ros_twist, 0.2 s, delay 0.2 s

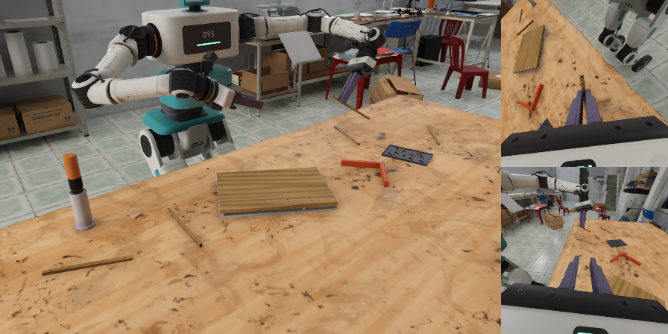R 503 -83 218, 0 92 -39, 100 -3 -8, 26. L 479 370 131, -1 -60 -80, -87 40 -29, 8. Base. Camera 1366 -812 580, -69 57 -45, 64 77 0

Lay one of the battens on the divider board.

right_twist: {linear: {x: 0.008, y: 0.059, z: -0.017}, angular: {x: 0.11, y: -0.07, z: 0.03}}
right_gripper: {position: 0.026}
left_twist: {linear: {x: 0.027, y: -0.236, z: 0.079}, angular: {x: -0.76, y: 0.25, z: 0.23}}
left_gripper: {position: 0.000}
cmd_vel: {linear: {x: 0.000, y: 0.000}, angular: {z: 0.00}}
